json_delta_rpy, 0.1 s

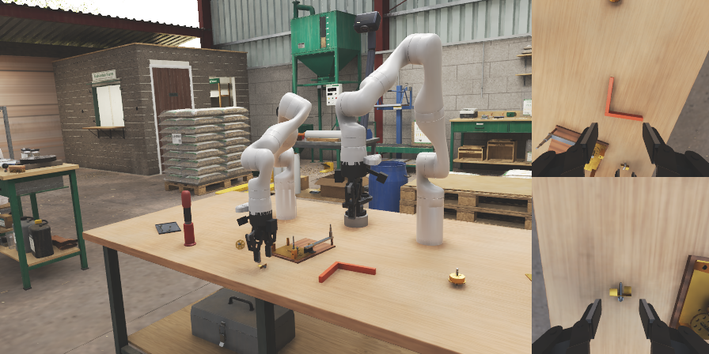R 582 -30 811, 0 0 -100, -100 -2 0, 51. L 480 248 970, 0 0 -100, 96 28 0, 60. Camera 1568 829 1297, -75 -63 -18, -64 77 -5

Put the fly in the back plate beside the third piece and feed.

{"right": {"position": {"x": -0.6, "y": -0.3, "z": -6.5}, "grip": 0.59}}
